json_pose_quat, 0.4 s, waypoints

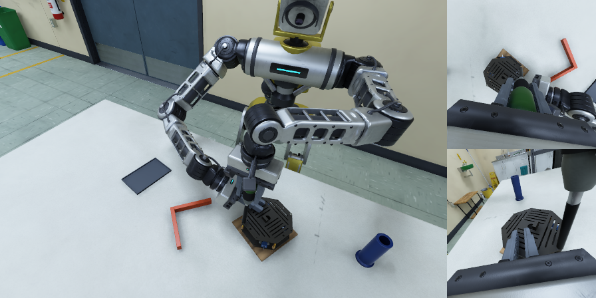R 446 17 75, 5 92 -38, 100 -5 1, 13. L 507 -12 192, 3 -1 -100, -17 -99 0, 36. Base. Camera 856 24 658, -70 -21 -68, -32 95 4
{"right": {"position": [0.446, 0.017, 0.075], "rotation": [0.381, -0.598, -0.575, -0.409], "gripper": 0.013}, "left": {"position": [0.507, -0.012, 0.192], "rotation": [0.002, 0.996, -0.086, 0.016], "gripper": 0.036}, "base": [0.000, 0.000, 0.000]}

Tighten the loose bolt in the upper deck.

{"right": {"position": [0.446, 0.015, 0.068], "rotation": [0.379, -0.600, -0.576, -0.406]}, "left": {"position": [0.507, -0.011, 0.201], "rotation": [0.003, 0.996, -0.086, 0.014], "gripper": 0.026}}
